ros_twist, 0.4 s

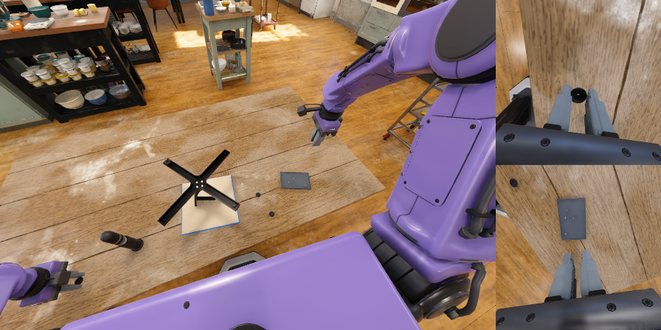R 461 -380 282, 1 0 -100, 98 -17 1, 13. L 256 529 86, 0 0 -100, 100 -3 0, 23. Base. Camera 119 -19 750, 54 -15 -83, -27 -96 0

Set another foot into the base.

right_twist: {linear: {x: 0.000, y: 0.000, z: 0.000}, angular: {x: 0.00, y: 0.00, z: 0.00}}
right_gripper: {position: 0.013}
left_twist: {linear: {x: 0.020, y: -0.071, z: 0.047}, angular: {x: 0.01, y: 0.00, z: -0.73}}
left_gripper: {position: 0.000}
cmd_vel: {linear: {x: 0.000, y: 0.000}, angular: {z: 0.000}}
